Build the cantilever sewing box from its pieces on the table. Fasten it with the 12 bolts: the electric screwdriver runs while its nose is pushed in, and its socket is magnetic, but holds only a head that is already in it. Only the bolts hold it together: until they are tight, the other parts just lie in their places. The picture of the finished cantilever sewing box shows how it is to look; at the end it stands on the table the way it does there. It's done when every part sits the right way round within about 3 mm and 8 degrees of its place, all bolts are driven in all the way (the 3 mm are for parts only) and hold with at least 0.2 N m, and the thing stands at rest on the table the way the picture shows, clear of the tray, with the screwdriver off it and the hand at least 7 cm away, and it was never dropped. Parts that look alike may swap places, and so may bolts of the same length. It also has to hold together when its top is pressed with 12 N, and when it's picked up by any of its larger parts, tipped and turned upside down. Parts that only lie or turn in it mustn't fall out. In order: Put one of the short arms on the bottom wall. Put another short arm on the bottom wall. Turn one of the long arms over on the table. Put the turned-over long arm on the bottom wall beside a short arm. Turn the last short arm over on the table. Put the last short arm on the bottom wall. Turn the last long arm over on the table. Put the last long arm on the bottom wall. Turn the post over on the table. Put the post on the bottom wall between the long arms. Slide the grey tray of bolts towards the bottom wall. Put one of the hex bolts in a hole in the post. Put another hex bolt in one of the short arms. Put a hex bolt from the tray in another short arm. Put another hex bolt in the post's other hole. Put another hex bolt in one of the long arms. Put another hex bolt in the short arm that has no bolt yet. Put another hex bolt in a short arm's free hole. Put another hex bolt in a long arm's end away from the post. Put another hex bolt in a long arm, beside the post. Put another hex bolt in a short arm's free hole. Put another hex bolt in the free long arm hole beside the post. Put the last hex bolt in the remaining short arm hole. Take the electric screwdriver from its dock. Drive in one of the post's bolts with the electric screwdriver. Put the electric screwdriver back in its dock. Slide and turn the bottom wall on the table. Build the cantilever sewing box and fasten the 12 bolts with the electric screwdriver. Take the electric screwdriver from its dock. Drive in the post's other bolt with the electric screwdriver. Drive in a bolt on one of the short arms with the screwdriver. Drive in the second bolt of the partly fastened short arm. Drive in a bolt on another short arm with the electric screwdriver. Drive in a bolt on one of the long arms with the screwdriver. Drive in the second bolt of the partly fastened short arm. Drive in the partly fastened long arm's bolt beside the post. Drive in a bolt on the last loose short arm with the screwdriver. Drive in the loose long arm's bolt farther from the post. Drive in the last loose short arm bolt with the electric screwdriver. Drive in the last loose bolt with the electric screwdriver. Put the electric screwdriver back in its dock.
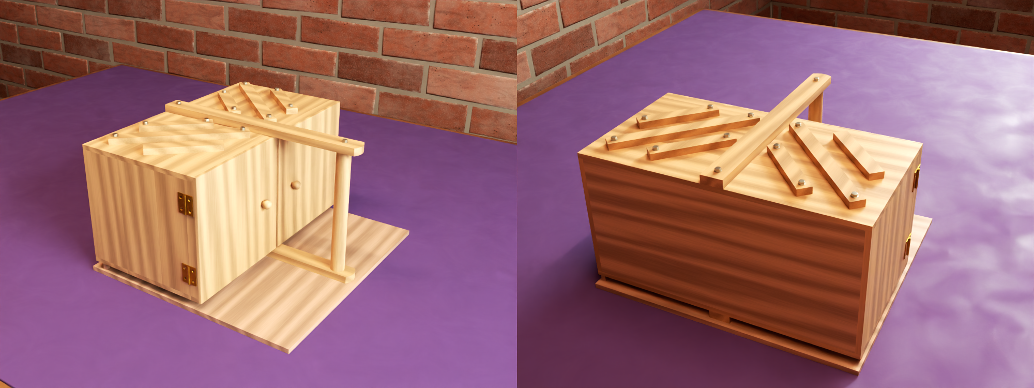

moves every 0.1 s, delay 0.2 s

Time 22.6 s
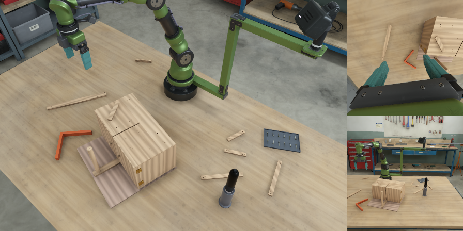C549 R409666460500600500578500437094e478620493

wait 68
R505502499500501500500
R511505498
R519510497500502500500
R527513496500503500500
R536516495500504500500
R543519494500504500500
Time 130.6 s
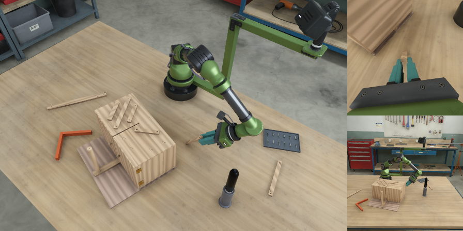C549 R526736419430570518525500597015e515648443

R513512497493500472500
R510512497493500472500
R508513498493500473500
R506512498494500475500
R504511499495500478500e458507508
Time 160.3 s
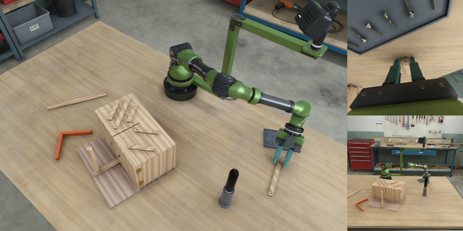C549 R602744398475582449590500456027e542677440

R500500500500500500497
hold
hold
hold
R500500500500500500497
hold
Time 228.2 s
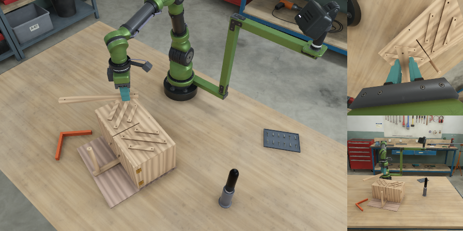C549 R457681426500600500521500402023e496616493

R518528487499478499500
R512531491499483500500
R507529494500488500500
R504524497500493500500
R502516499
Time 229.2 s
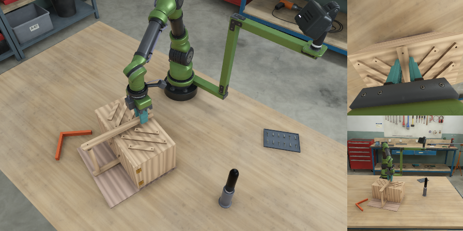C549 R467700419500600500557500418023e494617487

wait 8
R500501500
R500502500
R500504500
R500506499
R500506499
hold
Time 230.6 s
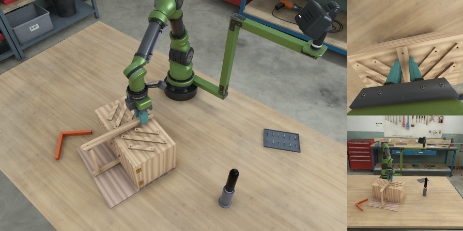C549 R467702419500600500557500418023e494618486

R499502500
R499502500
R500502500
R500502500
hold
R500503500
hold
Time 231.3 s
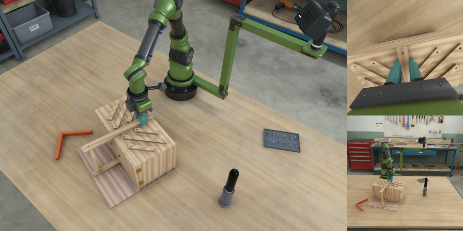C549 R467703419500600500557500418023e494618486

R500502500
hold
R500502500500500500515
R500501500500500500507
R500500500
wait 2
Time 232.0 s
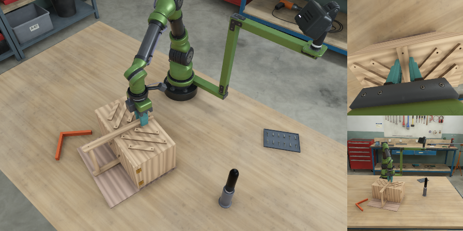C549 R467703419500600500557500418033e494618486

hold
hold
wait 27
R500498500
R500494500500499500500
R502489499
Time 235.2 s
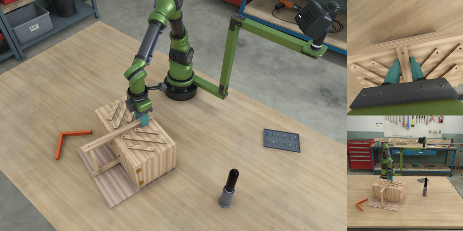C549 R467703419500600500557500418030e494618486

R507484499500498500500
R516480500500495500500
R526479501500493500500
R536484501500492500500
R544491501500491500500
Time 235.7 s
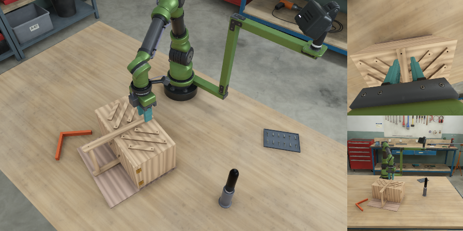C549 R474694419500600500563500422030e497616490

R549498500500491500500
R551503500500492500500
R551506500500493500500
R551508501501494500500
R549511501501494499500
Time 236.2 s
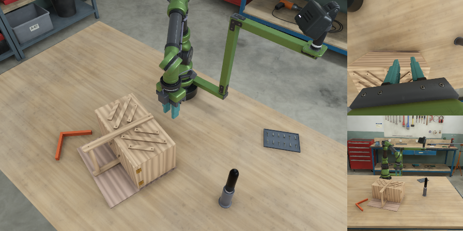C549 R497693419500600499573500432030e502615494

R547513500500494499500
R547512501500494499500
R548511501500494500500
R548513501500495500500
R548514501499495499500
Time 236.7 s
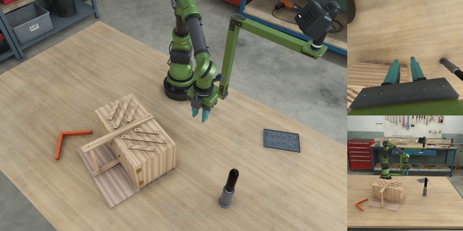C549 R526700420500600501581501442030e505616489

R548514500499494499500
R548515500500494500500
R549515499500495500500
R549515499500495499500
R548516499500494499500
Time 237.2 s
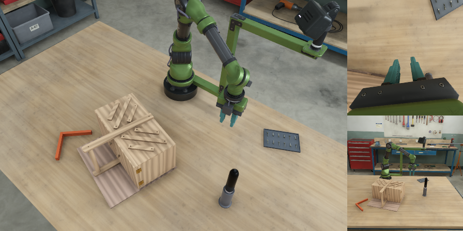C549 R553708420499600500587501450030e510620477

R547518499500494500500
R548518500499494500500e521519473
R548518501499494499500e518523471
R546519500500494499500e517528469
R545519500500493500500e519532468
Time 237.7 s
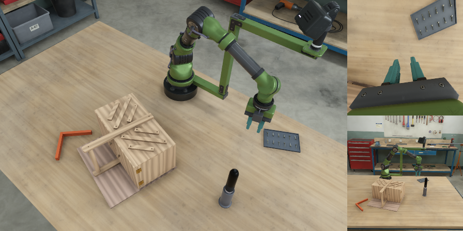C549 R576716420499600500591501459030e519627466

R546519500500492500500e522536471
R546518500500491499500e524537476
R540516499499491499500e524535482
R532512499499492499500e520530488
R522508499500494499500
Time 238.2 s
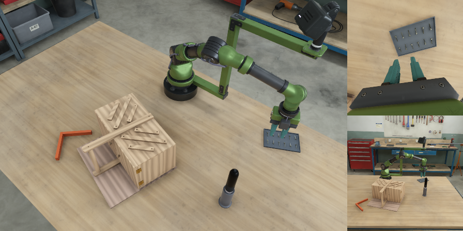C549 R601726420499600501596501473030e531646450

R513505500500496500500e509513496
R506502500
hold
hold
hold
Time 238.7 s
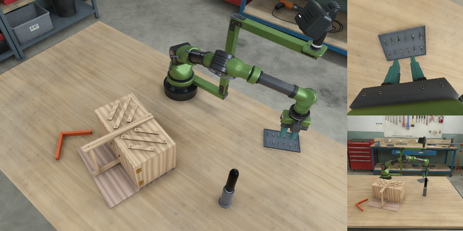C549 R610729420500600500598501481030e539656446

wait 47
R500500500500497500500
R500500500500494500500e497503497
R498501500500489500500
R497502500500484500500e493507492
R497503500500479500500
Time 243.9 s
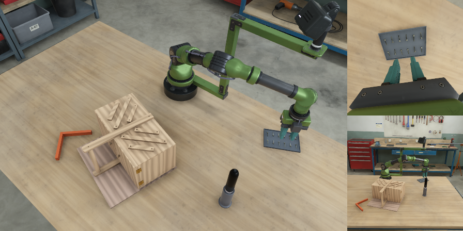C549 R610729420500600500599500487030e538657446

R495505499500476500500e493507493
R495505499500474500500
R495506498500474500479
R494507499500474500500
R493508499500474500500
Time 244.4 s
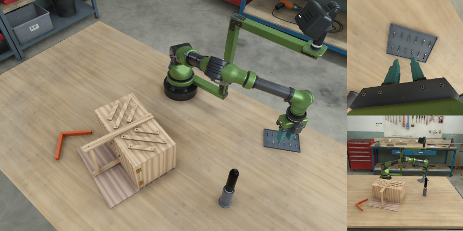C549 R607732420500600500594500534030e534660442

R492508498500474500500
R493508499500473500500
R493508498500474500500e493505495
R493507498500474500500
R494506499500474500500
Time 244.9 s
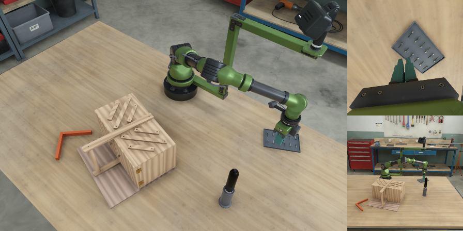C549 R603736419500600500570500572009e531660441

R495505499500474500500
R496505499500477501500
R497506499500481501500
R499508500500487500500
R500508500500492500500e499508496
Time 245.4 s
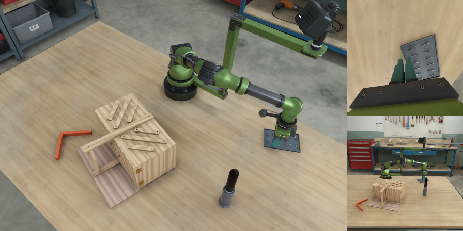C549 R600739418500600500527500596009e528662439

R500506500500496500500
R500504500
R500503500
R500501500500500500500
hold
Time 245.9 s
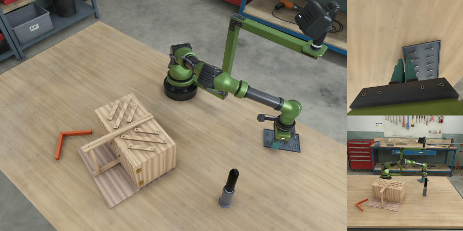C549 R600742418500600500520500598009e528664438

hold
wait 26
R500502500
R500503500
R500505500
R500506500
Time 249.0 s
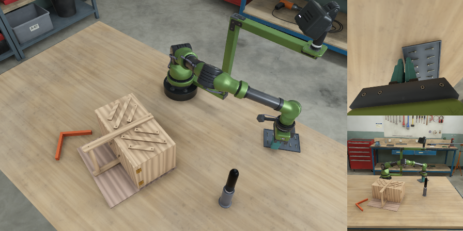C549 R600743418500600500520500598009e528665438

R500505500
R500503500
hold
R500501500
R500500500500500500497
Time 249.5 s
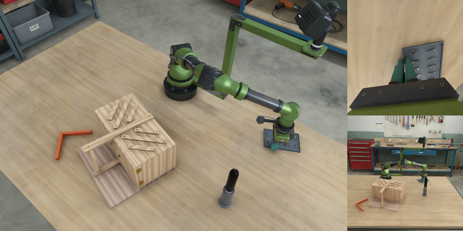C549 R600745418500600500520500598009e528665437

hold
hold
R500500500500500500497
hold
hold
R500500500500500500505
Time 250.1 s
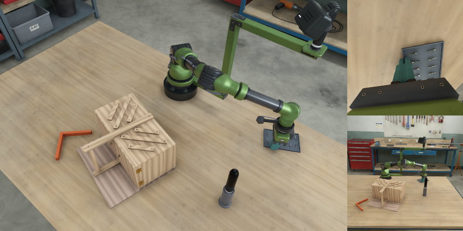C549 R600745418500600500519500598003e529666437

hold
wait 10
R499500500
R498500500500501500500
R497500500
R496500499
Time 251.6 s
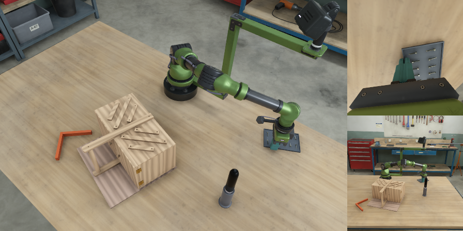C549 R600745418500600500519500598003e528665437

R495500499500501500500
R500500500500500500500
R502500500500500501500
R502500500
hold
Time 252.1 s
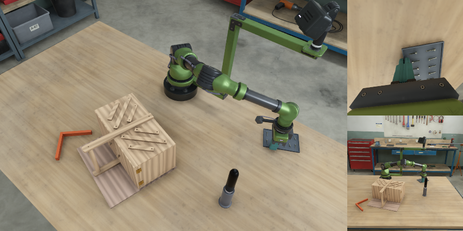C549 R600745418500600500521500598003e528665437

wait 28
R501500499500501500500
R500500499
R498500499
R495500498500502500500
R491500498500503500500
R488500497499504500500
R486499497499504501500
R484499497500504502500
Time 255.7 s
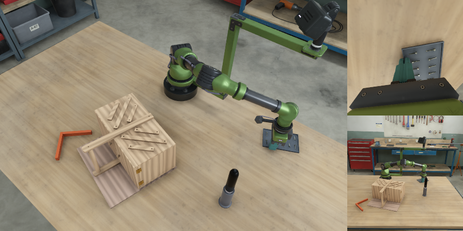C549 R598745418501600501523499597003e525664437

R483500496500504501500
R481500496499505501500
R478499496499505502500
R477500496500506501500
R476500495500506502500
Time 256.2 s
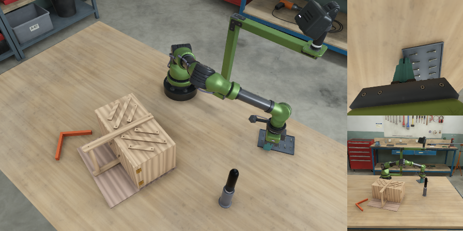C549 R591745418502600500531500595003e519662436

R475499495500506502500
R476500495499506502500
R477500495499506502500e483497500
R476500495500506501500
R476500495501507500500
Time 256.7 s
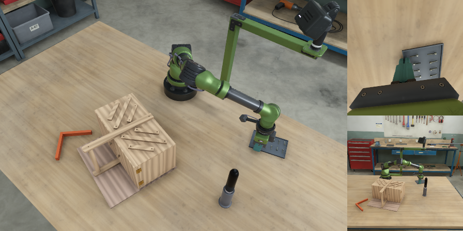C549 R581745416501600500541500591003e510659436

R476500495499507502500
R476497494499507502500
R476497495499507502500
R478497496500507501500
R480498497500506501500
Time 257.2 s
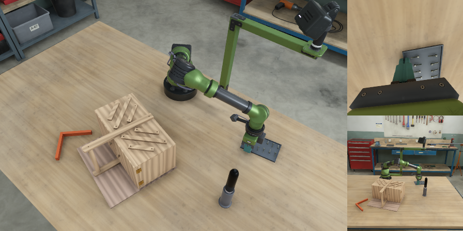C549 R570745414501600500551499586003e501657437

R481498497500506501500
R481498498500507501500
R481498497500507501500
R480499497500507500500
R480499497500507500500
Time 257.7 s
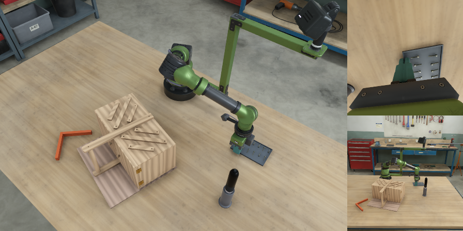C549 R560745413500600500560500580003e493654440

R480499498501507501500e486500503
R480499498500507501500
R479498498500507501500
R478498498500507501500
R477500495499508502500
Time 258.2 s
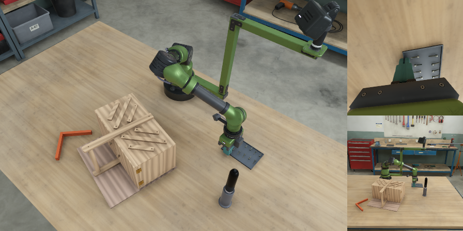C549 R550745412501600500569499572003e485653442

R482504497500506501490
R482502497500506500500
R506498501500498500500
hold
hold
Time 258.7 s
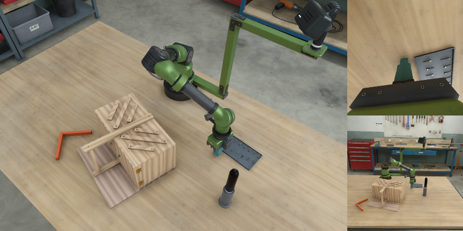C549 R540745410500600500577500564000e481651444

R500500500
hold
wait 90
R500498500
R500495501500498500500
R501491501500496500500
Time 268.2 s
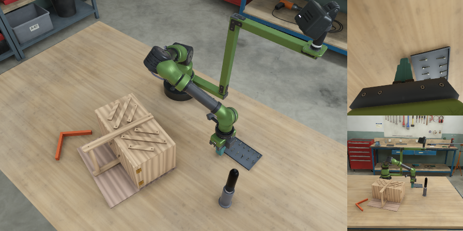C549 R543744411500600500574500567000e483651444

R504489501500491500500
R506489502500486500500
R510491504500481500500
R514492505500477500500e505501498
R517493507500474500500
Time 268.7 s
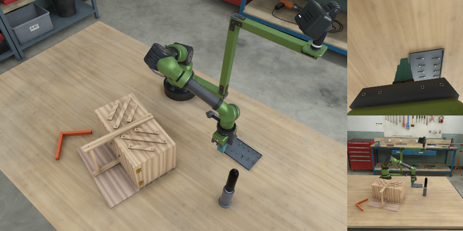C549 R545740412500600500565500576000e483649445

R520495508500473500540
R522496509500473500540
R524497509500474500540
R525498510500474500540e515505493
R526500511500473500540
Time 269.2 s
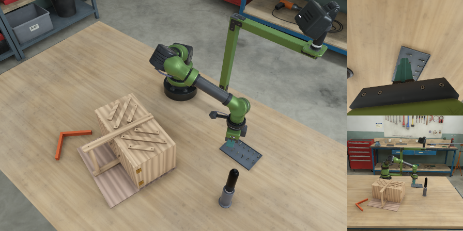C549 R555736416500600500522500598000e488649444

R525501511500473500540
R524502511500474500540
R522503510500474499531
R519504508500473499500
R516506506500475500500e512509494
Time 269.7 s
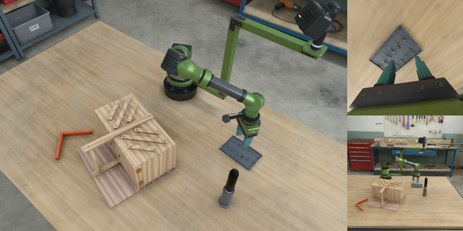C549 R568736421500600500472500596059e498651441

R513508505500477500500
R510510504500481500500
R507510502500486500500
R503509501500492500500
R502507500500496500500
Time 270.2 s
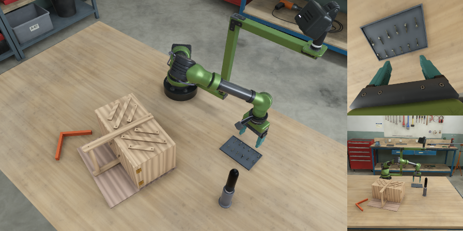C549 R577741425500600500432500573076e505656438

R501505500
hold
hold
hold
hold
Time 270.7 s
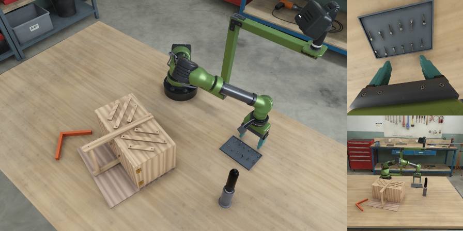C549 R577743425500600500428500569076e506657437

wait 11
R499501500
R499502500
R498504499
R497505499
R497504498
R497503498
R497502498
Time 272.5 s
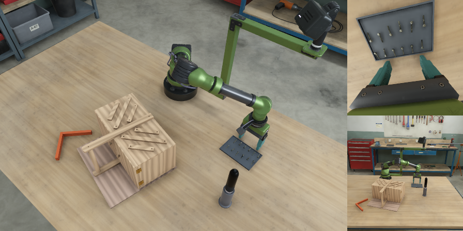C549 R576745425500600500428500569076e505658437

R497501498
R495500496500501500500
R492500494500503500500
R490501492499504500500
R487502491499504501500
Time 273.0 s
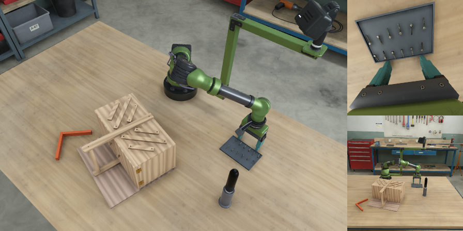C549 R575745424501600501428500569076e504658437

R485502490499505502500e490502500
R483502488500506502500
R483502489500505501500
R486501491499504501500
R486501492499505501500
